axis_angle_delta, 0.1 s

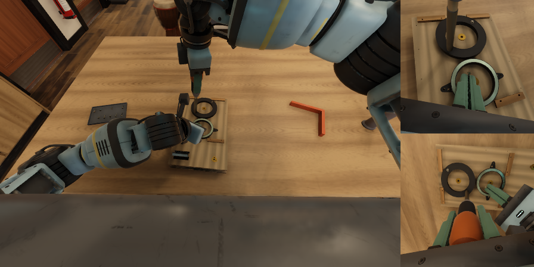R 547 18 189, 6 5 -100, -98 -19 -7, 37. L 484 15 49, 58 -34 -75, -50 -87 1, 2. Base. Camera 199 0 474, 51 1 -86, 1 -100 0

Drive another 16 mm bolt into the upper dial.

right position: 0.1 0.0 -0.1; rotation: -0.75 -0.65 -0.11 0.4; gripper: 2.7
left position: 0.1 0.4 -1.5; rotation: 0.66 0.72 0.23 2.2; gripper: 0.0
